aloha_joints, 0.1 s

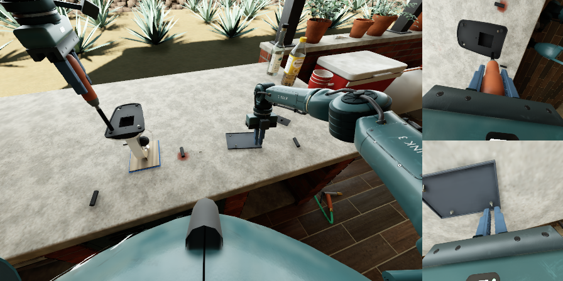R joints 83 16 -113 39 -70 85 16, 563 -216 31, -28 -2 -96, 8 -100 0, 10. L joints 120 52 -101 90 -71 102 -37, 473 291 344, 1 -1 -100, -97 -24 -1, 34. Torso joints 360. Base. Camera 109 -2 527, 68 -2 -73, -3 -100 0
[2.100, 0.900, -1.756, 1.569, -1.246, 1.786, -0.647, 0.31, 1.450, 0.275, -1.969, 0.673, -1.217, 1.482, 0.276, 0.09, 0.360, 0.000, 0.000, 0.000]

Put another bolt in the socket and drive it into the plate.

[2.102, 0.899, -1.755, 1.567, -1.245, 1.789, -0.647, 0.00, 1.453, 0.281, -1.968, 0.689, -1.216, 1.475, 0.302, 0.09, 0.360, 0.000, 0.000, 0.000]
